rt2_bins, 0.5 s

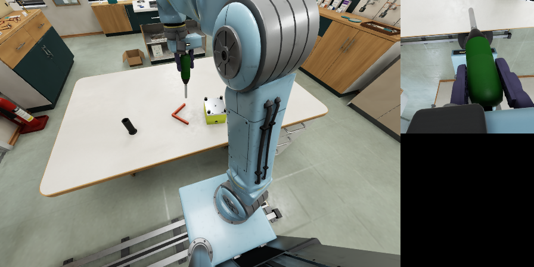R 474 90 1160, -10 -1 -99, 16 -99 -1, 36. Base. Camera 9 163 1409, 55 -17 -81, -30 -95 0

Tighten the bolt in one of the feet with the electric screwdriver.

0 151 56 76 126 139 127 255 128 128 128
